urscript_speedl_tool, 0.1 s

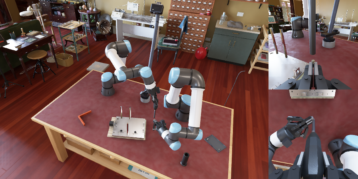R 184 918 1048, 34 94 -4, 9 1 100, 32. L 198 1128 1025, -42 12 90, 91 1 42, 2. Camera 1252, 1 61 79, 100 -2 0

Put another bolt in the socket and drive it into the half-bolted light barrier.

speedl(in_tool([-0.001, 0.001, 0.000, 0.00, 0.00, 0.00]), a=5) # right
rq_move(189) # right
speedl(in_tool([0.005, 0.002, 0.005, 0.00, -0.03, -0.03]), a=5) # left
rq_move(255) # left
